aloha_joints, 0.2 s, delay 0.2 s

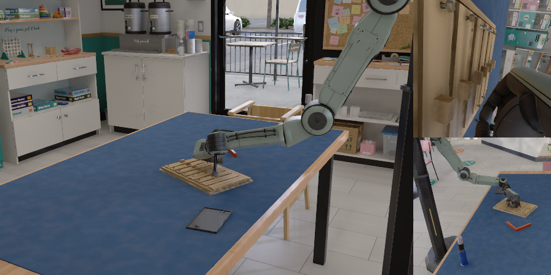R joints 23 19 59 -67 -62 21, 515 -408 40, -53 -66 -53, 78 -63 -1, 0, tips 22 46 128, 25 66 130, 8 53 84, -13 49 75. Torso joints 705. Base. Camera 757 1294 637, -12 -95 -28, -99 12 -1
[0.393, 0.330, 1.028, -1.177, -1.080, 0.369, 0.00, 0.022, 0.046, 0.128, 0.025, 0.066, 0.130, 0.008, 0.053, 0.084, -0.013, 0.049, 0.075, 0.705, 0.000, 0.000, 0.000]

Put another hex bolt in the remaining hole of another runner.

[0.396, 0.333, 1.003, -1.193, -1.063, 0.394, 0.00, 0.022, 0.048, 0.128, 0.025, 0.065, 0.130, 0.008, 0.052, 0.084, -0.013, 0.049, 0.074, 0.705, 0.000, 0.000, 0.000]
